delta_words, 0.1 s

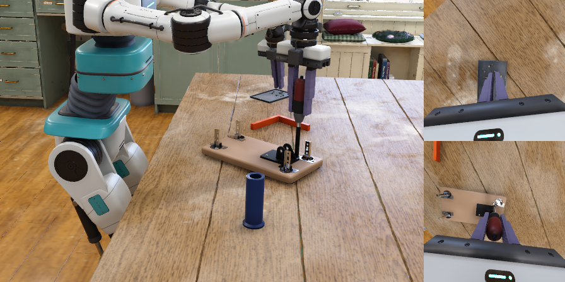R 230 453 1392, 2 100 1, 76 -1 -65, 33. L 255 575 2050, 15 97 21, 81 0 -58, 7. Base. Camera 619, 0 36 93, 100 -1 0

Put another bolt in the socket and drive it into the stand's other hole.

R left 1 up 1 tipaway 0 close 33 L right 0 open 1 B500500500
